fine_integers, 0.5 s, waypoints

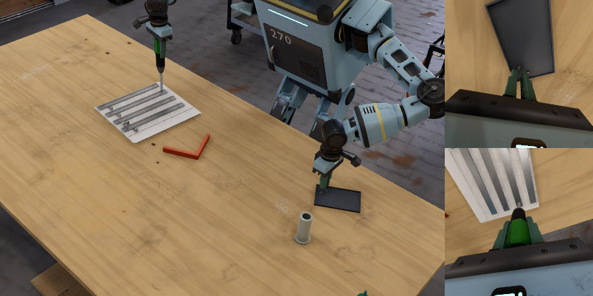R 381 -414 956, 0 0 -100, -18 -98 0, 33. L 379 379 792, -1 0 -100, 100 3 -1, 9. Base. Camera 1605 1013 2036, -58 -51 -64, -68 73 3
38132,-41444,95623,-31287,2769,-58,3269,37871,37869,79237,-21880,-22435,53,921,0,0,0

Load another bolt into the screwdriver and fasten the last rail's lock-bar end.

38119,-41426,95756,-31288,2770,-66,14,37902,37830,78819,-21921,-22416,51,961,5,6,0
